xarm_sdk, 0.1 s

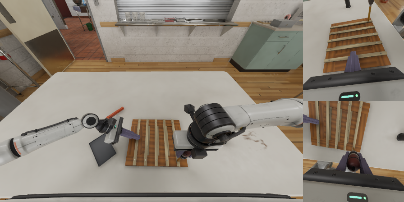R 264 -133 144, 1 0 -100, 0 -100 0, 37. L 378 80 33, 0 -72 -70, -100 1 -1, 0. Base. Head 0 48. Camera 147 0 593, 67 0 -74, 0 -100 0
right.set_servo_cartesian([263.6, -132.7, 143.8, 180.0, -0.3, 0.0])
right.set_gripper_position(243)
left.set_servo_cartesian([377.7, 79.8, 33.4, -179.0, -45.8, -91.4])
left.set_gripper_position(0)
base.move(0.0, 0.0, 0.0)
head.move(-0.1, 48.0)

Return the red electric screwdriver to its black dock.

right.set_servo_cartesian([264.7, -133.8, 148.5, 180.0, -0.2, -0.1])
right.set_gripper_position(0)
left.set_servo_cartesian([376.3, 81.3, 26.5, -179.7, -45.0, -91.0])
